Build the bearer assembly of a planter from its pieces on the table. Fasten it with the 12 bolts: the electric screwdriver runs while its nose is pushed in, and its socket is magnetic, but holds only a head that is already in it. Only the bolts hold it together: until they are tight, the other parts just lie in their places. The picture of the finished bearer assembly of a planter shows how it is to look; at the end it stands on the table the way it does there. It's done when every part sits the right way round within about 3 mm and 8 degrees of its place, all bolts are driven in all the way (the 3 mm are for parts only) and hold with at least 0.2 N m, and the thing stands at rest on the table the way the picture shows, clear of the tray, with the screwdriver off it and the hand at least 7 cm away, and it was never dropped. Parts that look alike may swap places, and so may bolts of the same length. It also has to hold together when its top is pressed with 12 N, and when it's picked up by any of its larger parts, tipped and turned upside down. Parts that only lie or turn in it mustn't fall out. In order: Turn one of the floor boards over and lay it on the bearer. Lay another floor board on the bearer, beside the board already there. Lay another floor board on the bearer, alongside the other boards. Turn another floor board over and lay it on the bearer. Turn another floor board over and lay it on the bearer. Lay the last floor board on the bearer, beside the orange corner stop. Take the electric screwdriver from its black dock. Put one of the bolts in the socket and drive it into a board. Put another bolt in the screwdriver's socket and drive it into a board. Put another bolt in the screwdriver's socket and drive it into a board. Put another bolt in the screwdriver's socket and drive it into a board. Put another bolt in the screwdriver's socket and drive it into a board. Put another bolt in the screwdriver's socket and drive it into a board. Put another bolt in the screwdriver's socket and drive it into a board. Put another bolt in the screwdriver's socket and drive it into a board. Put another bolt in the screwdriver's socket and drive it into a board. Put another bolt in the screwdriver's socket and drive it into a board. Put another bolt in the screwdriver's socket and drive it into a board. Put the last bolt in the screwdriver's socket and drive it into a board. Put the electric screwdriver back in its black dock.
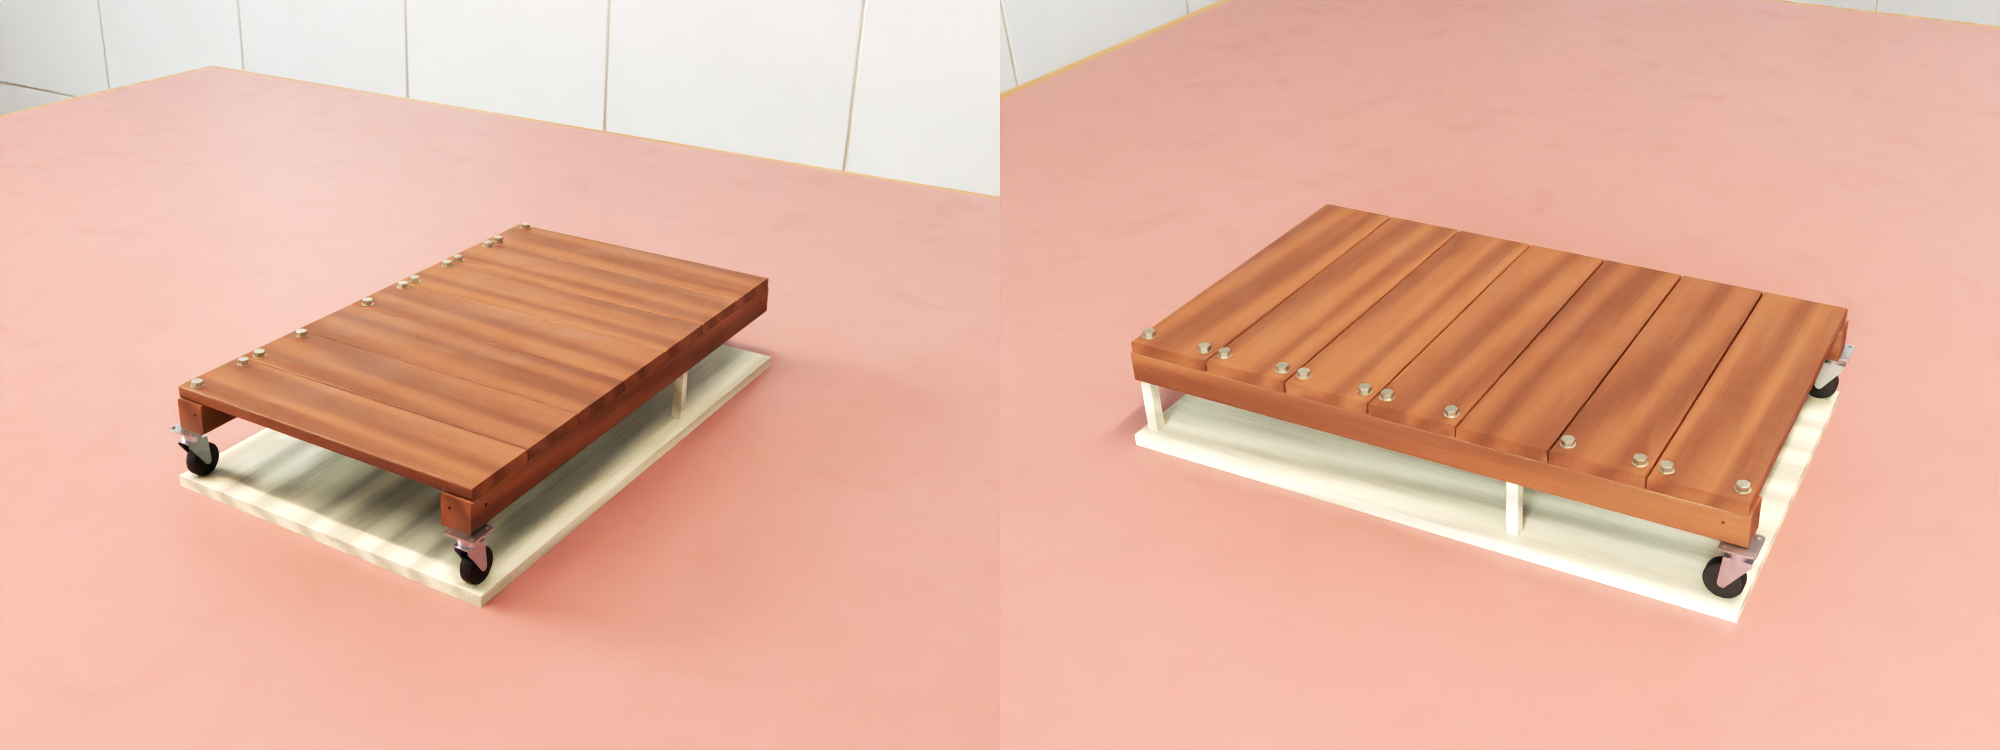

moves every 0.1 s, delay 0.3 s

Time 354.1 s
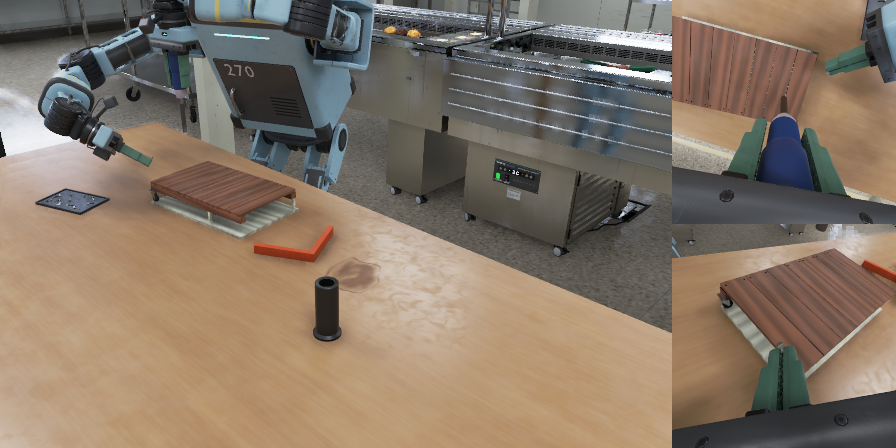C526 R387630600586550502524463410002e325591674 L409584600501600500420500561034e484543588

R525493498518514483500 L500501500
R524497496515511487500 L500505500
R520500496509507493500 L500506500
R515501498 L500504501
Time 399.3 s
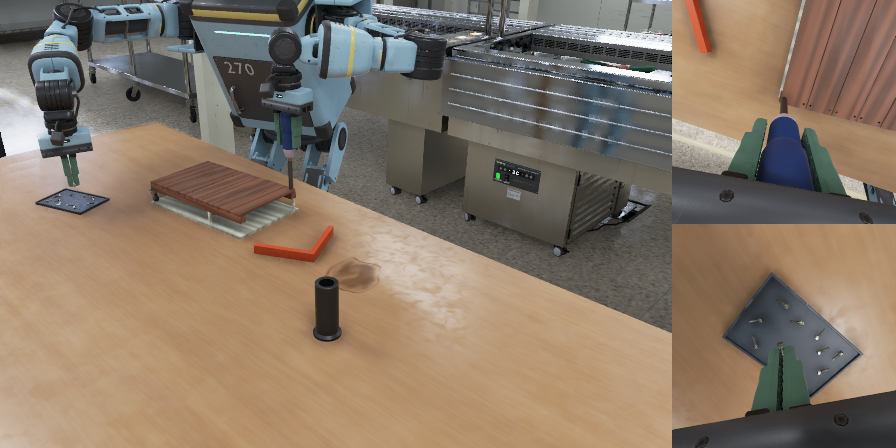C526 R340642593501600501412501452002e328560664 L472613580501600500420501560034e547566595

hold
hold
hold
hold
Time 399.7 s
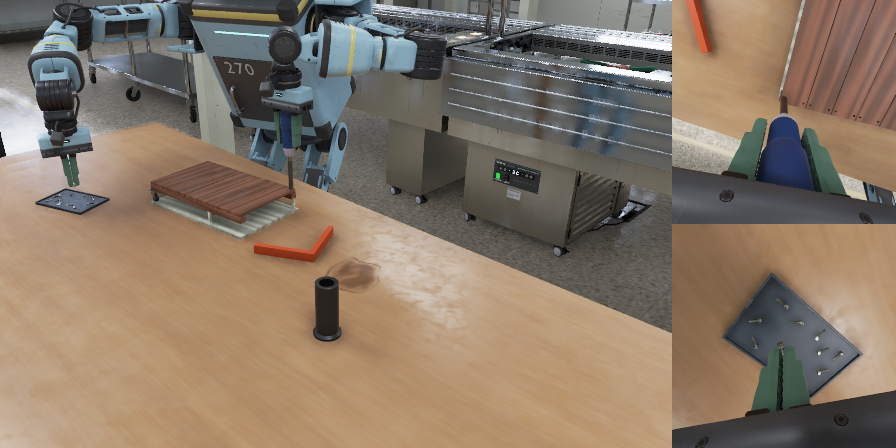C526 R340642593501600501412501452002e328560664 L472612580501600500420501560034e547566595

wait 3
L499506500
L499509500
L500510500
L500510500
hold
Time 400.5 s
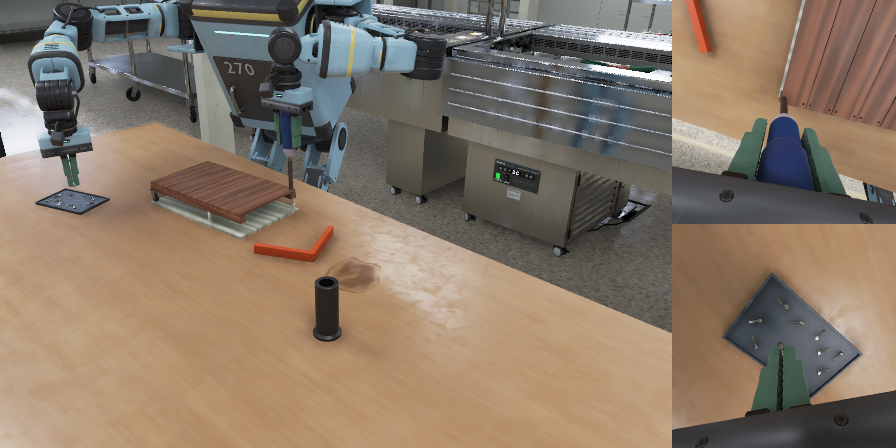C526 R340642593501600501412501452002e328560664 L472613580501600500420501560034e547566595

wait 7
L500509500
hold
hold
hold
hold
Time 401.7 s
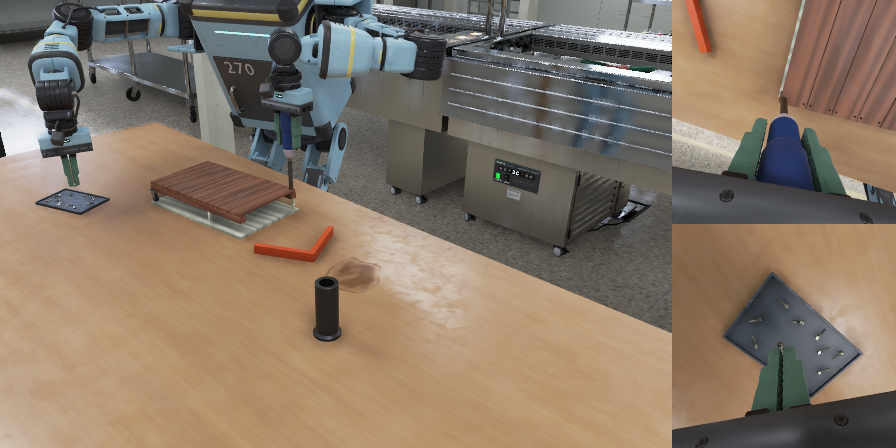C526 R340642593501600501412501452002e328560664 L472613580501600499420501560034e547567595

hold
hold
hold
hold
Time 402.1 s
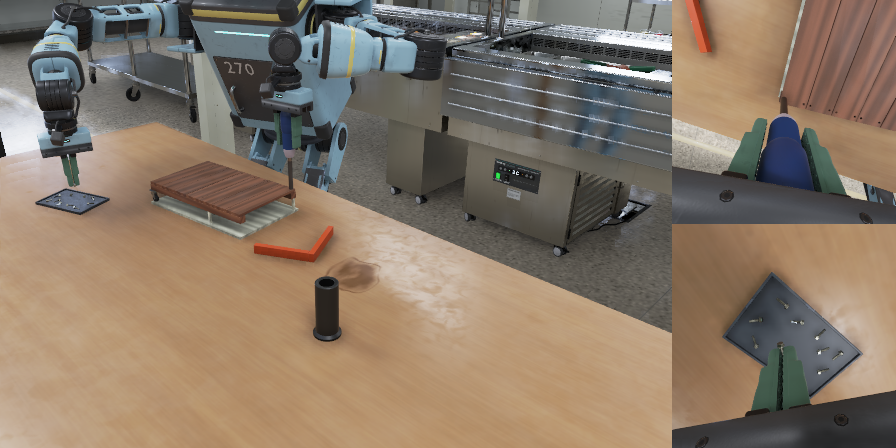C526 R340642593501600501412501452002e328560664 L472613580501600499420501560034e547567595

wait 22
R500498500 L499504500500500499500
R500493500 L498497501499500498500
R505491500500497496500 L497494503496500496500
R515494503501492491500 L494496507492500494500
R522498506501489487500 L491496511489500490500
R525500507500488485500 L489499512488500488500e469492485
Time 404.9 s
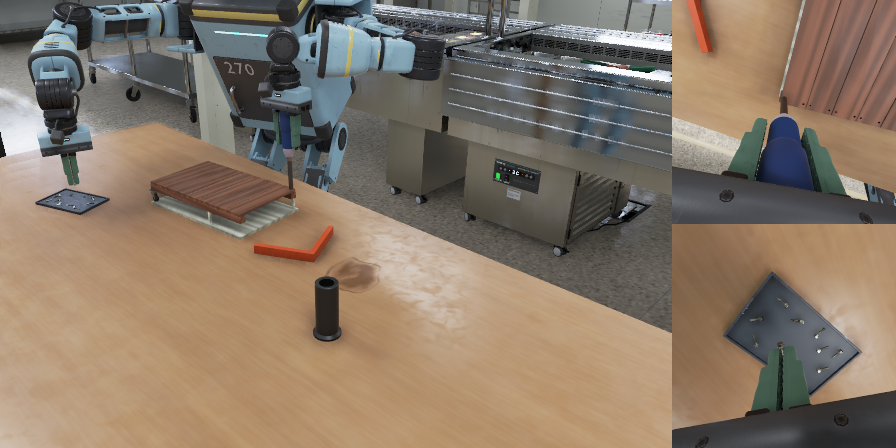C526 R340640593500600501412501452002e327560665 L472612580503600499420503560034e546566594

R525501506499488485500 L489502512488500488500e466487486
R525501506499487484500 L489502512488501488500e463485487
R526499505498488484500 L490502511489500490500e464485490
R526500507497489484500 L492504509492500492500
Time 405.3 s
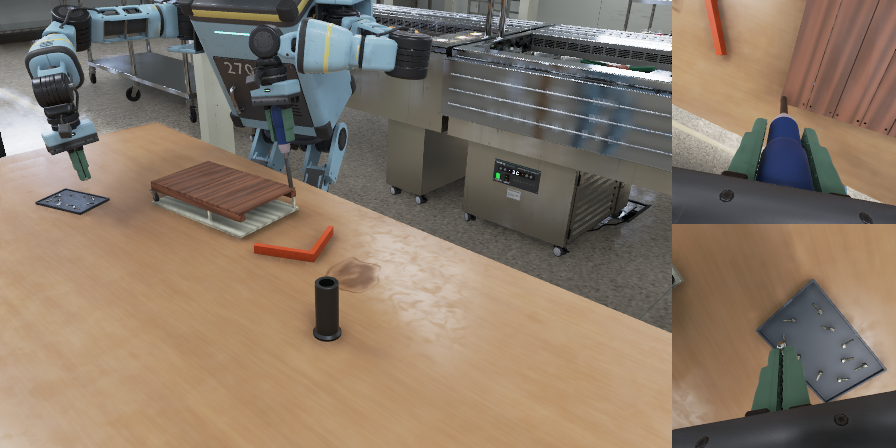C526 R348638595518598502421516440002e325562666 L468612584516597484422523558034e536564590

R527497506496489483500 L494501506495500495500e480491496
R527496505496490483500 L497499503e490489499
R526494503494491484500 L498493501501500501500e500485502
R525494503493491484500e497515505 L499488502504500504500e507481503
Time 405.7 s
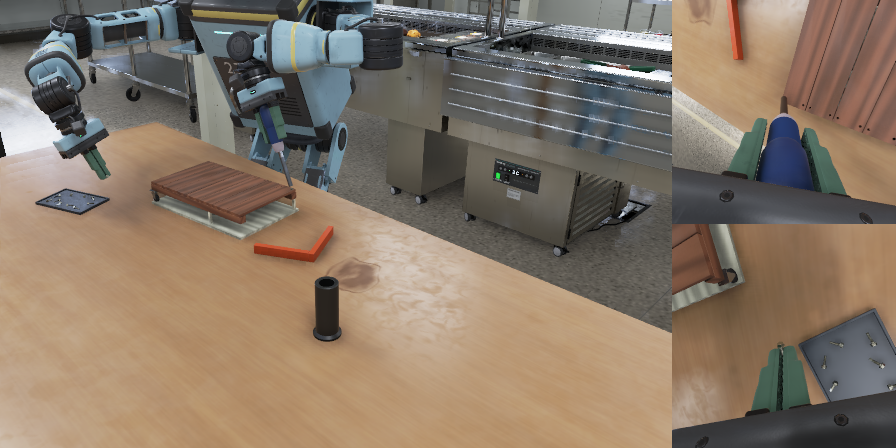C526 R360638597540592504439530426002e324568668 L464613588530590468427544553034e521559585

R524495504493492483500 L494480502505500504500e504474504
R524496506493493483500 L486472504504500503500e494467505
R523488501490494483500 L473467504503500504500e484466505
R524495504491494484500 L465474506506500505500
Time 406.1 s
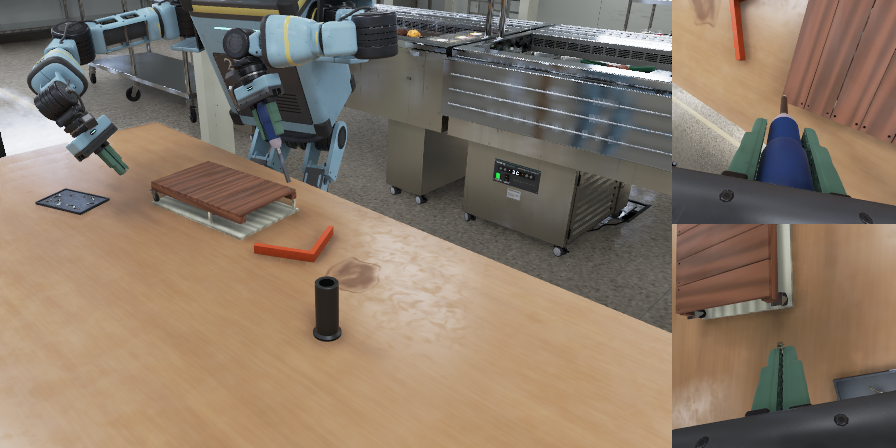C526 R371635599561580504460535416002e324573670 L463610589530590469427543553034e520552586

R523490502490496484500 L458475506507500507500
R522490501490497484500e502516508 L457479507508500508500
R522492502489498484500 L457482509509500508500
R522492501488499484500 L456483509508500508500
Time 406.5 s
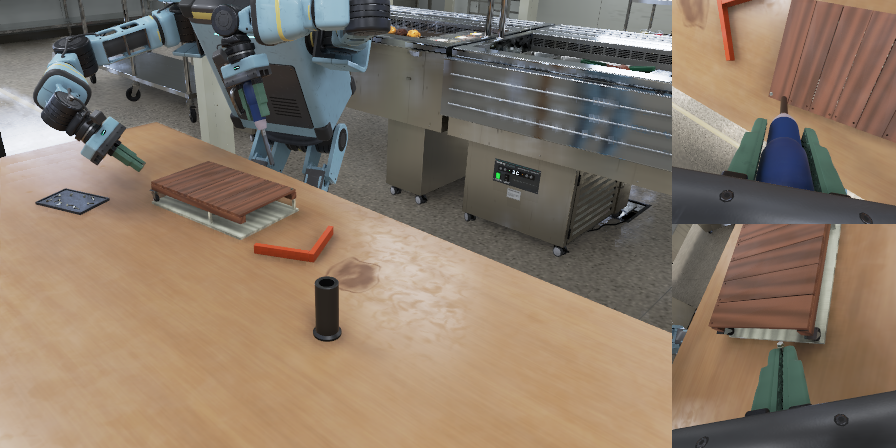C526 R382633601578562502477532408002e322582673 L452599591524594475424534556034e514541587

R521493501489501485500 L456484509508501508500
R521491499488502486500 L455483509508501508500
R521491498488503487500 L456484509507500507500
R522492497489504488500 L458486508506500506500
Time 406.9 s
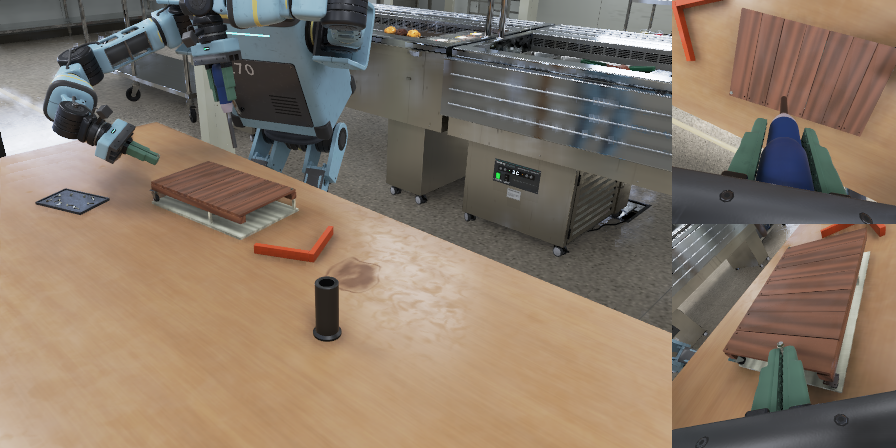C526 R391629601591542496487519403002e323590677 L433590595513598488421518559034e502539587

R521495497491504490500 L468491505504500505500
R520498497494503494500 L481500503
R517500497497501497500e506505497 L492505501e494500502
R513501498 L498507500
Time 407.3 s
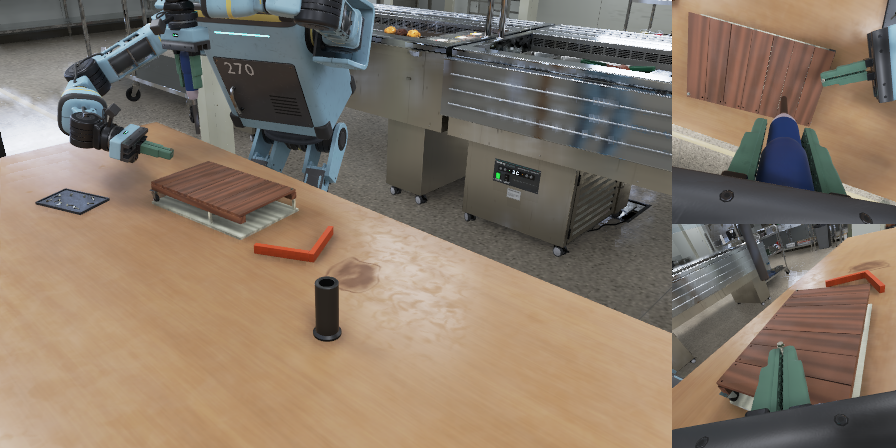C526 R401625600597522486485505401002e325600680 L414584599503600499421503561034e488538589

R507501499 L500507500
R503501500 L500507501
L499504501
hold
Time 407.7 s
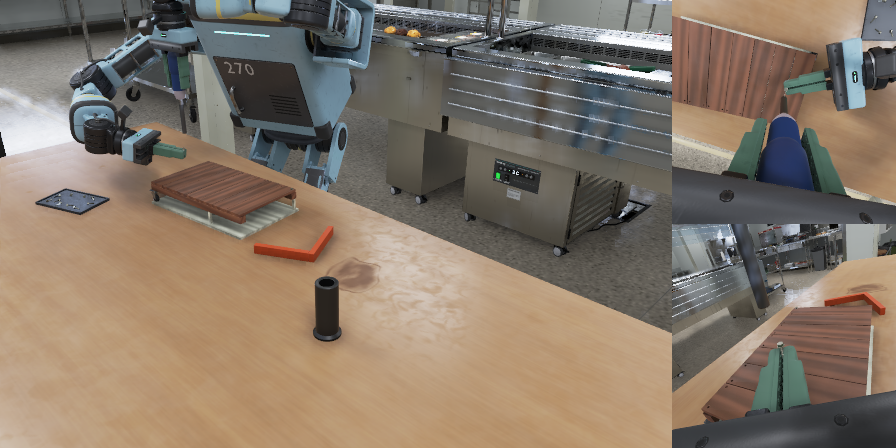C526 R408625599597515483483500401002e328603680 L409585600501600500421500561034e484539589

L500500500
hold
hold
hold
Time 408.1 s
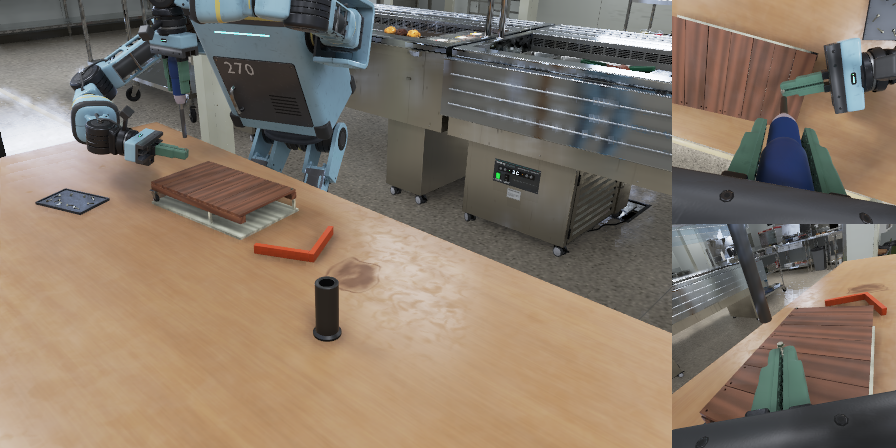C526 R409625599597515483483500401002e328603679 L408587600501600500421500561034e484540589

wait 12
L500502499
L499506497
L499510496
L500512497
L501511499
L501508500
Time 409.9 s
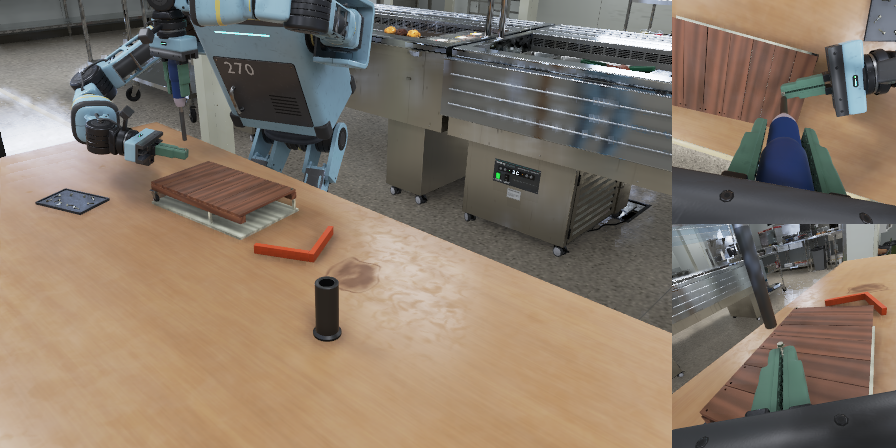C526 R409625599597515483483500401002e328603679 L408589599501600500421500561034e484541589

L500506500
L500506500
L500507500
L500507500
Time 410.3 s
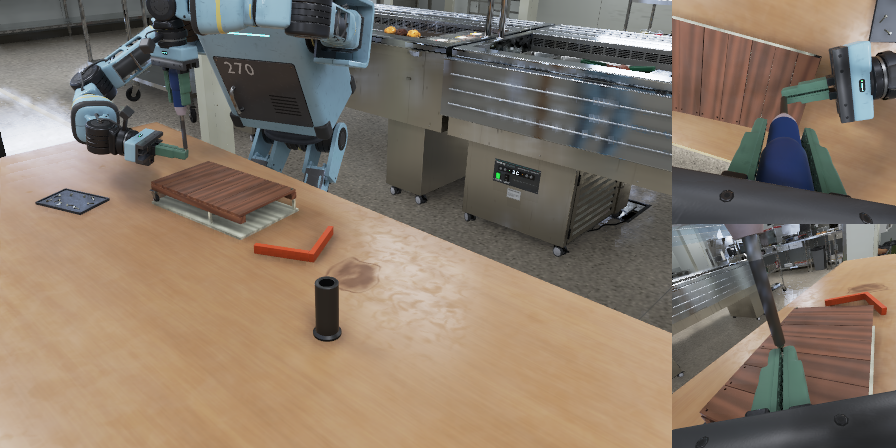C526 R409625599597516483483500401002e328603679 L408594598501600500421500561034e484543588

L500506500
hold
L500502501
L500498501
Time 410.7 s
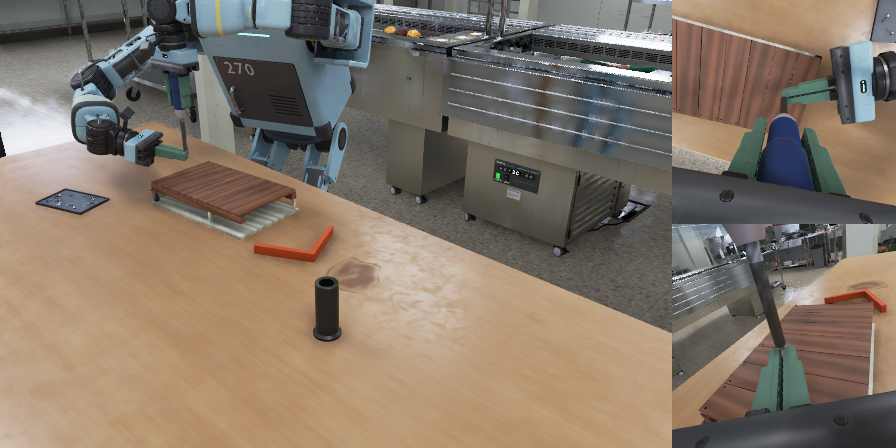C526 R409626599597516483483500402002e328603679 L408595598501600500421500561034e484544588

L500497500
L500499500
hold
hold
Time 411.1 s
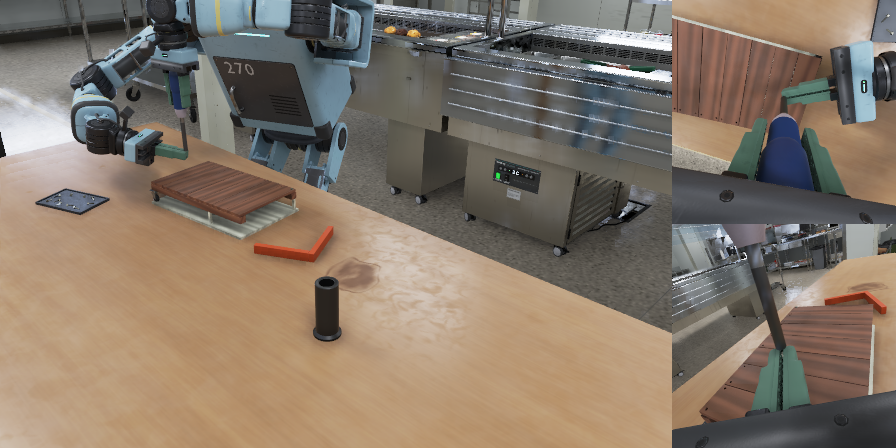C526 R409625599597516483483500401002e328603679 L408595598501600500421501561034e484544588

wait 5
R500500500500500500515
R501500500500500500510 L500499500
R502500499
L500498500
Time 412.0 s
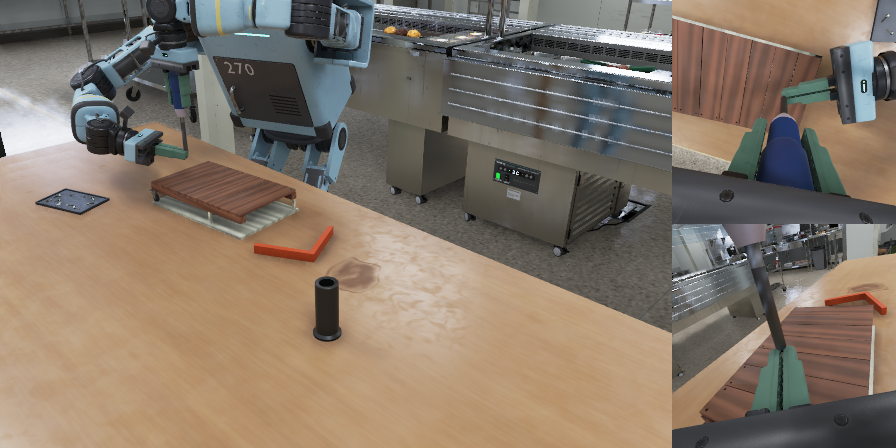C526 R409625599597515483483500401002e328603679 L408595598501600500421501561034e484544588

hold
R494499502 L503494499
R486497503 L507489498
R481492497505506496500 L518490496
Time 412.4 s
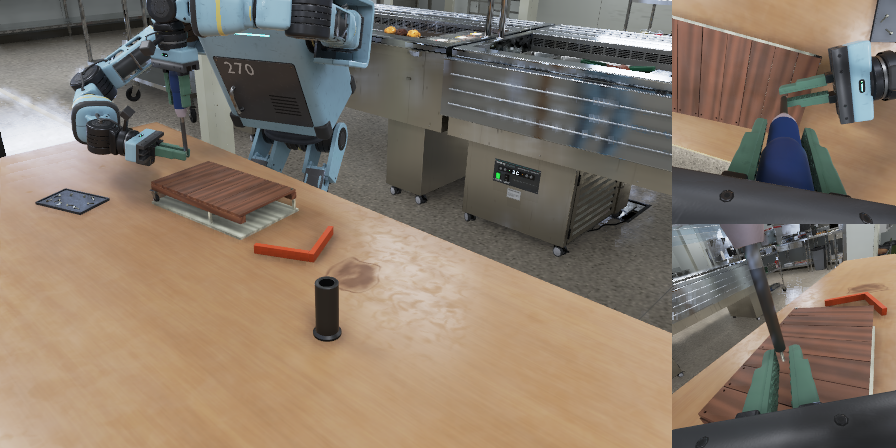C526 R409625598597515483483500401012e329603679 L408595598501600500421500561034e485544588

R480487488512514491500 L533494493
R480486482517519487500 L542498490
R481486477520522485500 L544500490e544501497
R480489476521522484500 L544503491
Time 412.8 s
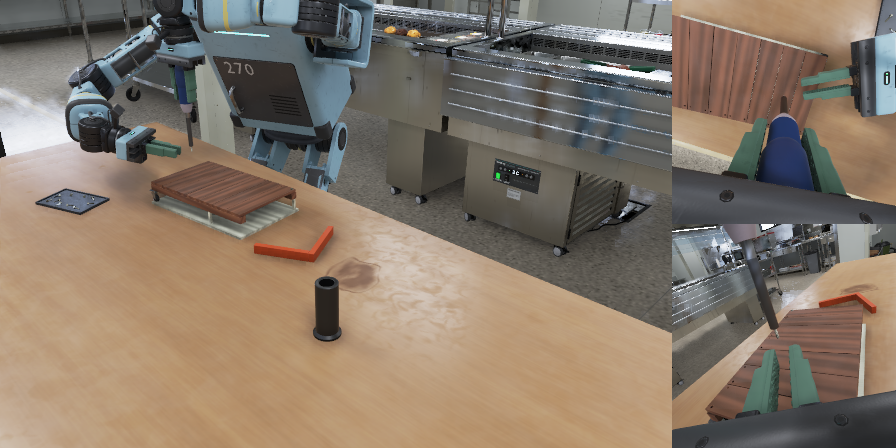C526 R403622598597512477476506403012e326603682 L414592597501600500421500561034e488543587

R480492477521522484500 L544504492
R478495477522522484500e495493508 L544504492
R479498479523522484500 L544506491
R478500480522521484500 L542507490
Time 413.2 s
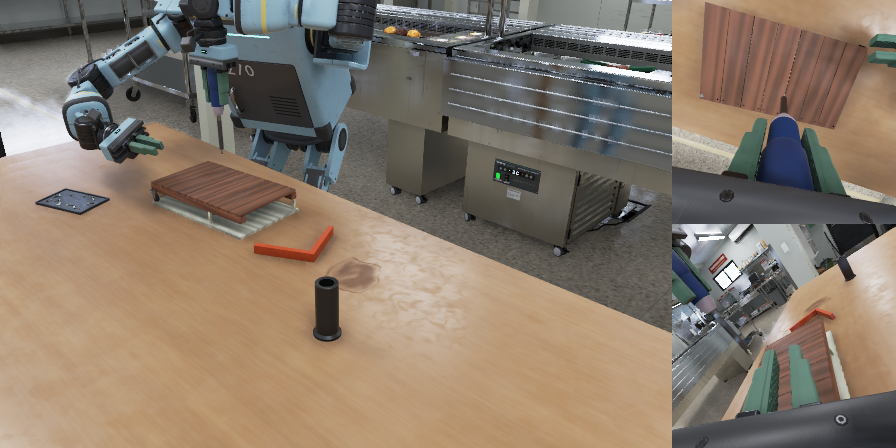C526 R394617588586503450453542422012e323604687 L434592593500600500421500561034e508544586

R477504482523521484500 L542509490
R476505483523521484500 L539508489500499500500
R477507485523521484500 L537509490
R477509488522521484500 L526509494
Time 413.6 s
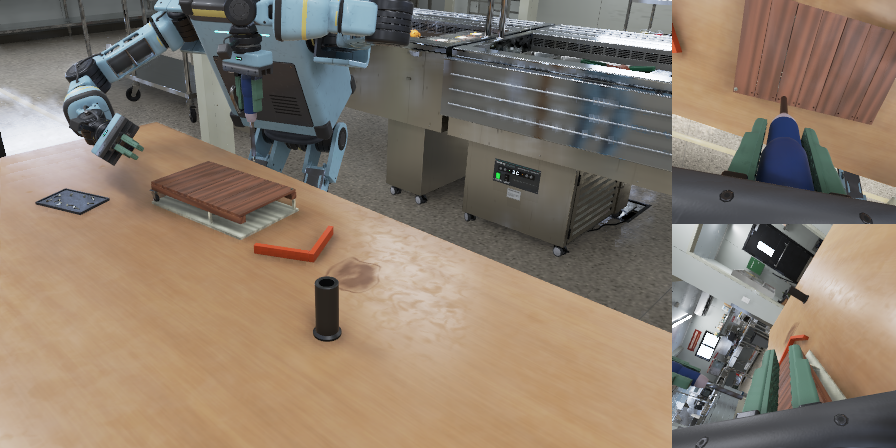C526 R385617579566505425448575459012e321601690 L453595589501600500421500561034e527547588

R477509491522521485500 L512509497
R476512495523522485500 L503506499
R477514497523522485500
R479516500523522486500
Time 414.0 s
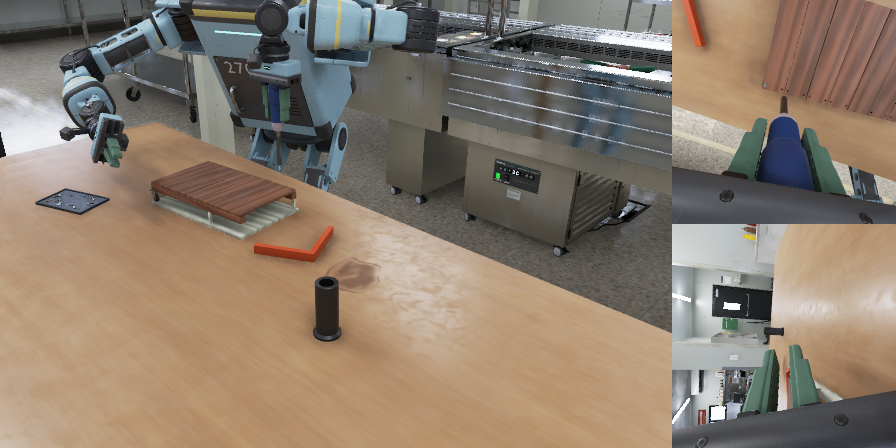C526 R375620573543520412464593504012e318594689 L466600585500600500420500560034e542552593

R481515502523522486500
R481515504523522486500
R481516505524523486500
R482515508524523487500
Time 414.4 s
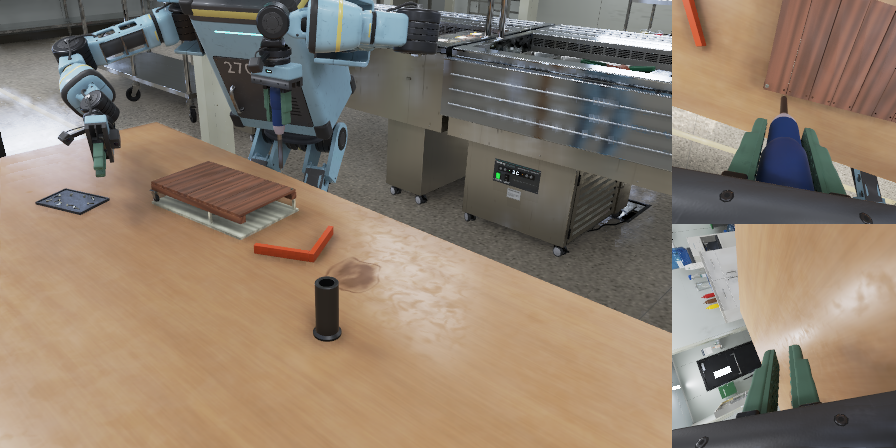C526 R365626572520544412494590543012e316584685 L466601585501600500420500560034e543553593

R483515513524522488500
R486514516524523489500
R488513517524523490500
R490511518524523490500
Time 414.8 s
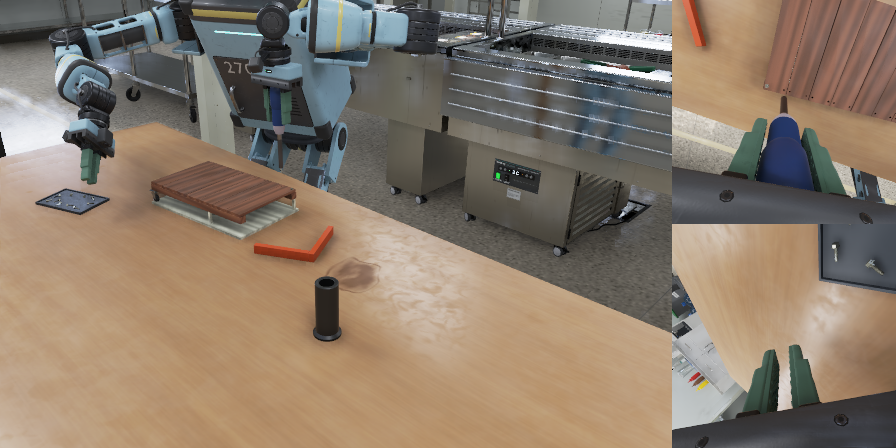C526 R357633575504570429531567568012e317577680 L466601585501600500420500560034e543553593

R492509520525523491500
R494509522526523493500
R495508523526523493500
R498509521522519495500 L500501500
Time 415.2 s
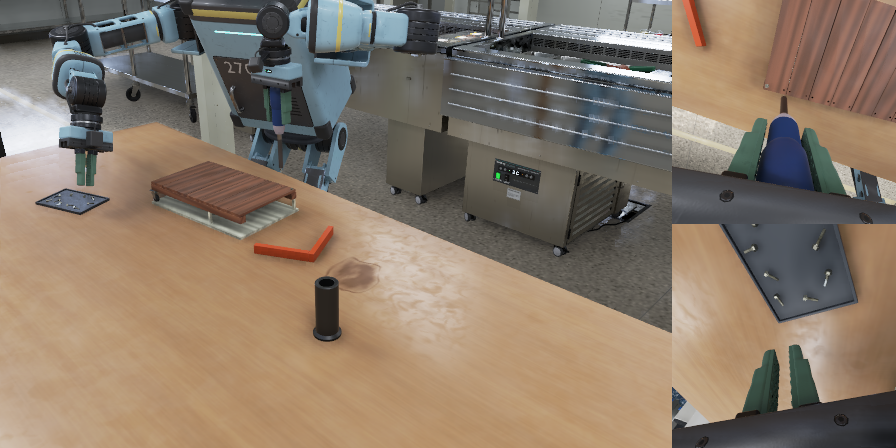C526 R351638583497591459564534569012e320574675 L466601585501600500420500560034e543553593

R500511517517514497500 L500504500
R501513511511509498500 L500506501e501499500
R501513505 L500505501
R500510501 L500503500
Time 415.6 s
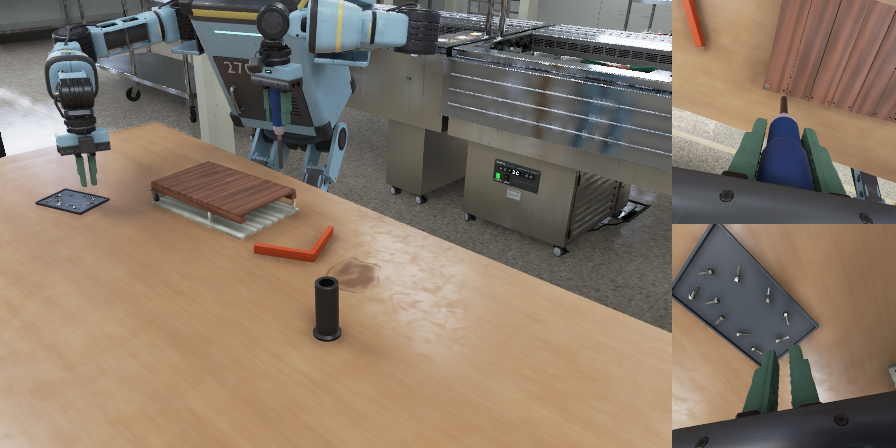C526 R350642592499600493585505553012e325574668 L466601585501600500420500560034e543553593

L500502501
hold
L500499500
hold
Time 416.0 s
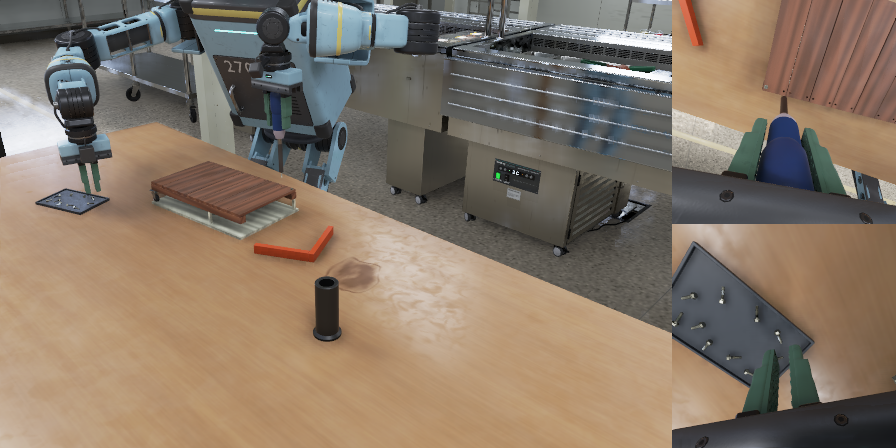C526 R350647594500600500588500548012e327576666 L466604585501600500420500560034e543553593

hold
hold
hold
hold
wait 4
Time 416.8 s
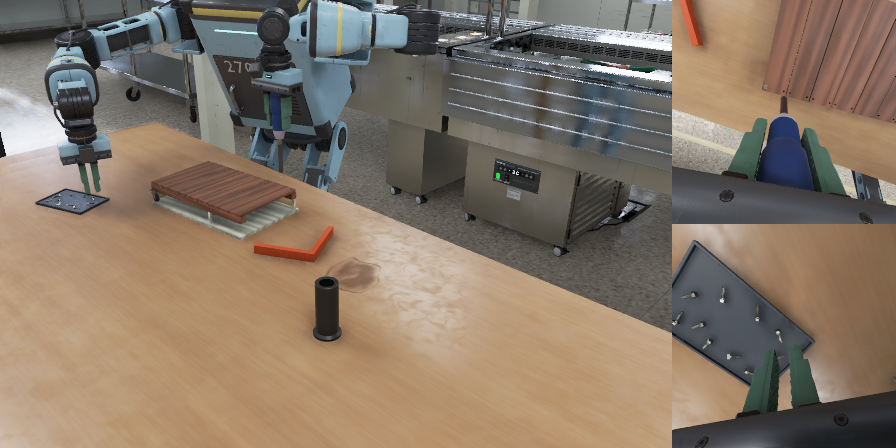C526 R350646594500600500588500548012e327576666 L466604585501600500420500560034e543553593

hold
hold
hold
hold
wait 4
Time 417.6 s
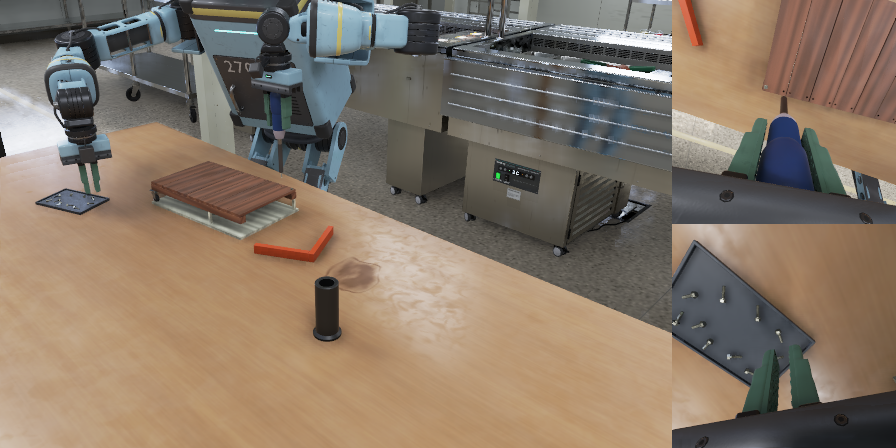C526 R350646594500600500588500548012e327576666 L466604585501600500420500560034e543553593

hold
hold
hold
hold
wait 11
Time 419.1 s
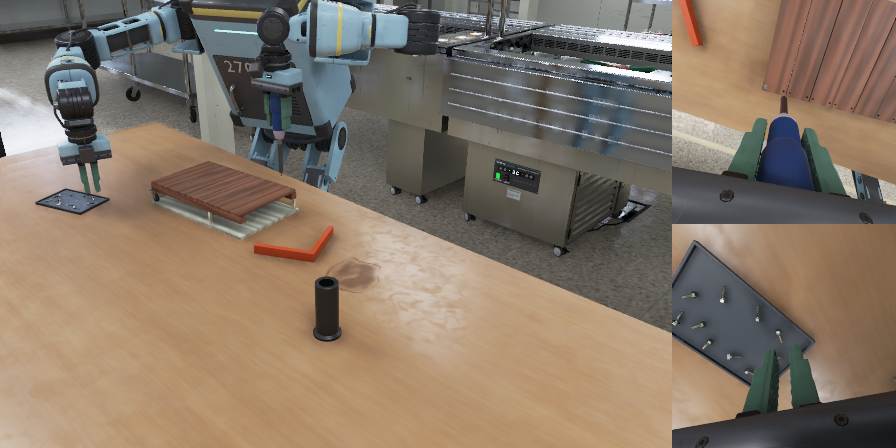C526 R350646594500600500588500548012e327576666 L466604585501600500420500560034e543553593

hold
hold
hold
hold
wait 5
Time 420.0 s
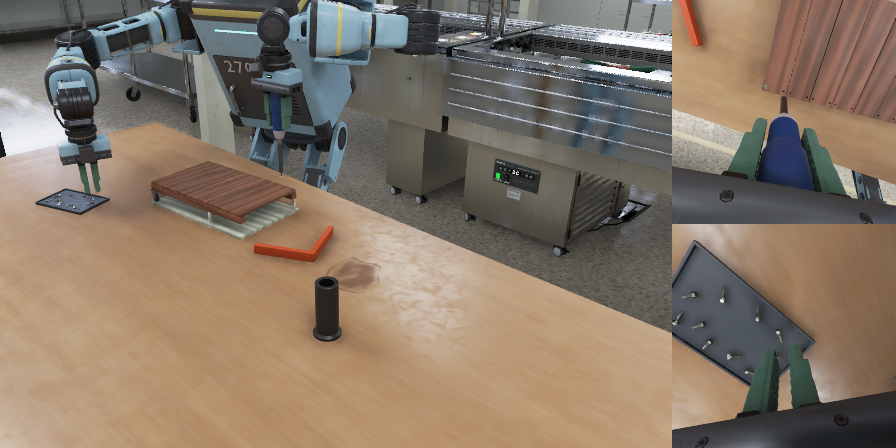C526 R350646594500600500588500548012e327576666 L466604585501600500420500560034e543553593

hold
hold
hold
hold
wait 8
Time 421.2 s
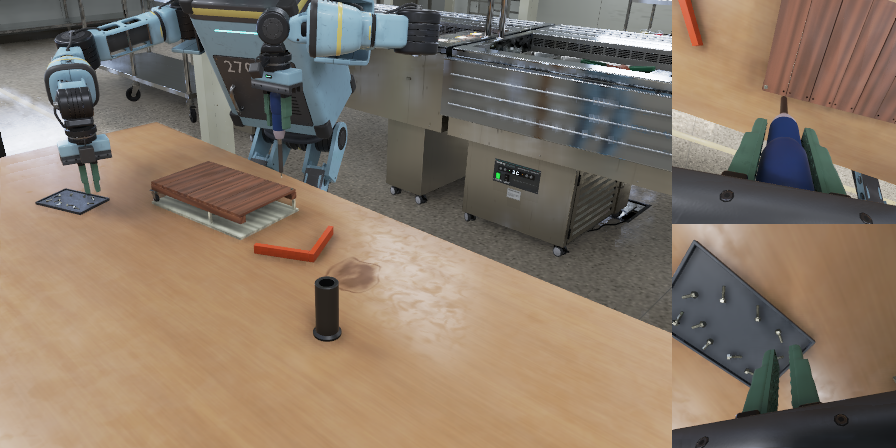C526 R350646594500600500588500548012e327576666 L466604585501600500420500560034e543553593

hold
hold
hold
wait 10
R501501501 L500500500
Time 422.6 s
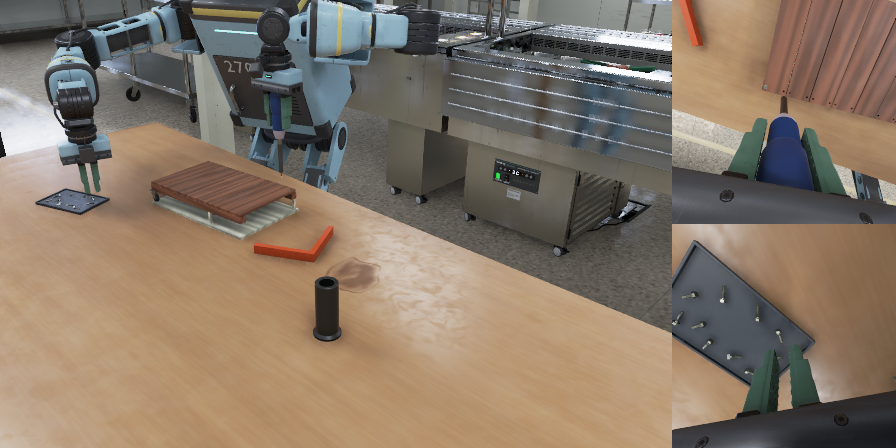C526 R350646594500600500588500548012e327576666 L466604585501600500420500560034e543553593

R501504501500498500500 L500502499
R500507501500496500500 L500505498
R499510501500494500500 L500507498
R498510501500494500500 L500507498
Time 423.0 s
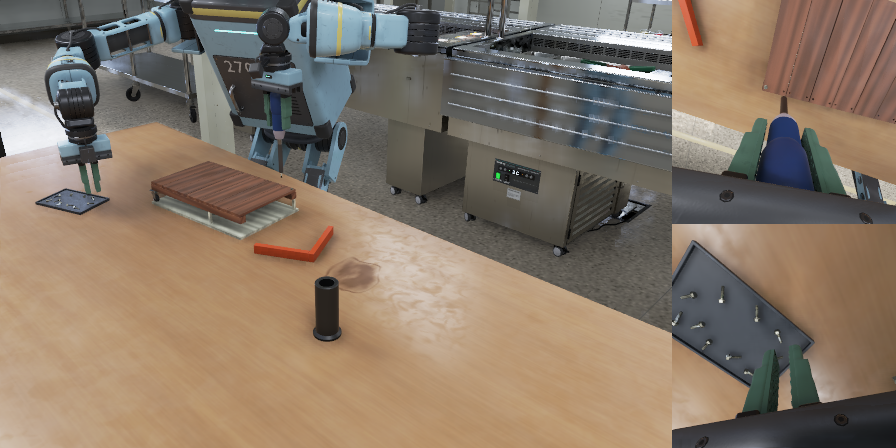C526 R350647594500600500587500549012e327577666 L466604585501600500420500560034e543554593

R499506501500496500500 L500505499
R500503500500498500500 L500502499
hold
hold
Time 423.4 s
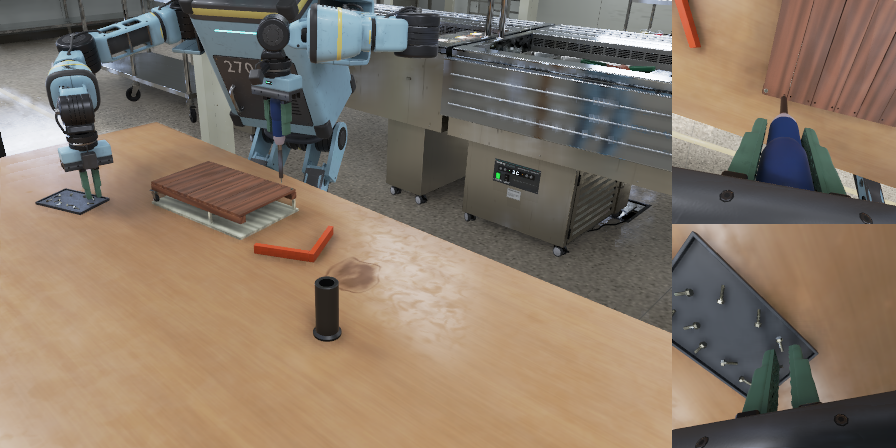C526 R350651595500600500583500555012e327578666 L466607584501600500420500560034e543555593

hold
hold
hold
L500499501
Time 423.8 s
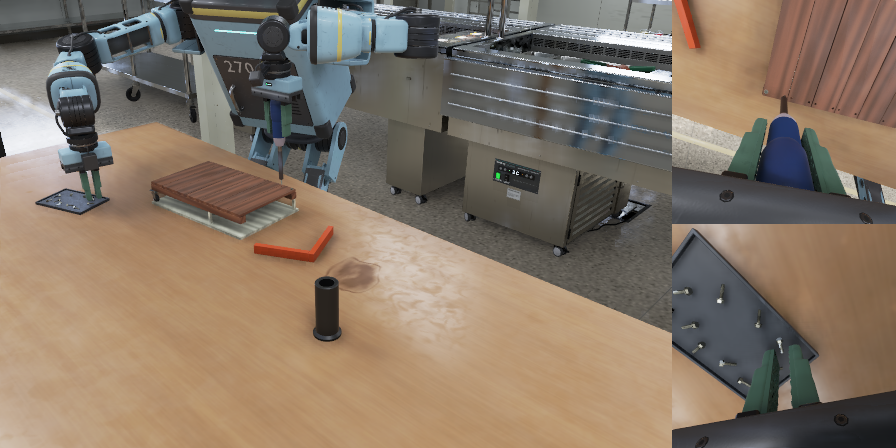C526 R350651595500600500583500556012e328579666 L466608584501600500420500560034e543555593

hold
L499501501
L499503501
L500504501
L500504500
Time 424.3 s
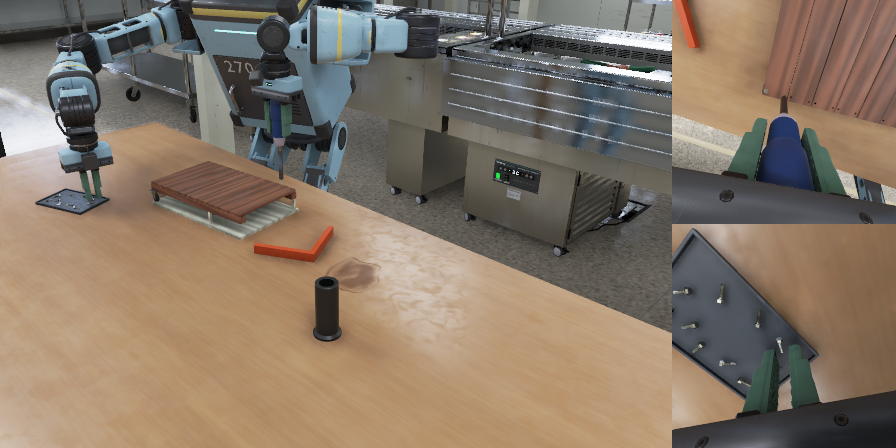C526 R350651595500600500583500556012e328579666 L466608584500600500420500560034e543555593

L500504500
L500504501
L500503501
L500502500
